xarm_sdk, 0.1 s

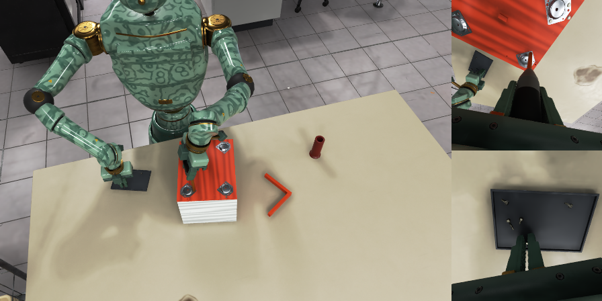R 484 -177 16, 0 0 -100, -13 99 0, 6. L 638 117 324, 8 -29 -95, 97 25 0, 36. Base. Camera 1204 206 1219, -58 3 -82, 7 100 -2
right.set_servo_cartesian([484.2, -176.9, 15.6, -179.9, -0.1, -172.7])
right.set_gripper_position(48)
left.set_servo_cartesian([637.9, 116.5, 324.3, 179.8, 17.3, 104.4])
left.set_gripper_position(277)
base.move(0.0, 0.0, 0.0)

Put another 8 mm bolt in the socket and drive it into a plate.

right.set_servo_cartesian([480.9, -172.7, 21.1, -179.9, -0.2, -172.7])
right.set_gripper_position(35)
left.set_servo_cartesian([638.6, 116.5, 324.7, 180.0, 17.2, 104.5])
left.set_gripper_position(203)
base.move(0.0, -0.1, 0.0)
